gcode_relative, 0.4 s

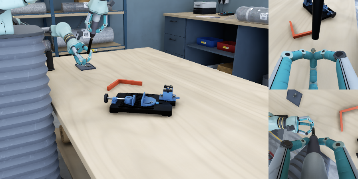R 456 73 281, -12 40 -91, -7 -92 -39, 21, tips 0 -19 145, 15 12 145, -15 8 145. L 433 148 107, 25 -75 -61, -68 -58 44, 0, tips 0 9 132, 8 -5 133, -6 -3 131. Base. Camera 50 -1140 438, 43 84 -34, 89 -46 -1

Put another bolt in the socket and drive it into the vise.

T1 G91 G1 X-0.6 Y3.3 Z-8.1 A0.0 B0.0 C0.0 S6.0
T1 M100 (index) -0.3 -1.0 0.1
T2 G91 G1 X0.0 Y0.0 Z0.0 A0.1 B-0.8 C-0.7 S0.0
T2 M100 (index) 0.1 -0.8 0.9
